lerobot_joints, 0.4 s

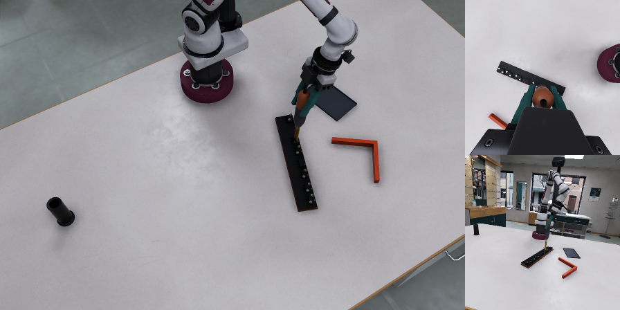R joints -27 22 101 -41 80 106, 345 100 202, -2 -32 -95, -100 7 0, 32. Camera 888 -409 1184, -44 25 -86, 50 86 -1
{"j1.pos": -27.3, "j2.pos": 21.9, "j3.pos": 100.6, "j4.pos": -41.0, "j5.pos": 80.4, "j6.pos": 106.1, "grip.pos": 40}

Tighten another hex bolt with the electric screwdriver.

{"j1.pos": -27.2, "j2.pos": 21.9, "j3.pos": 101.1, "j4.pos": -40.8, "j5.pos": 79.8, "j6.pos": 106.4, "grip.pos": 0}
